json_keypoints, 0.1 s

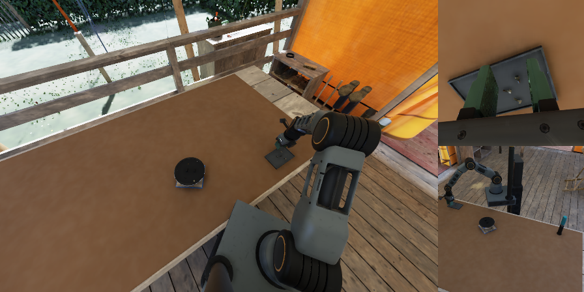R 581 78 49, 9 13 -99, 71 -70 -2, 36. Base. Head 25 56. Camera 4 197 736, 51 24 -83, 42 -91 0
{"arm": {"points": [570.5, 63.0, 167.4, 561.5, 97.7, 49.5, 601.3, 58.4, 48.2]}, "base": [0.0, 0.0, 0.000], "head": [0.437, 0.977]}

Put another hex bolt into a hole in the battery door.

{"arm": {"points": [571.4, 61.8, 166.0, 564.1, 95.8, 47.8, 603.6, 56.2, 47.2]}}
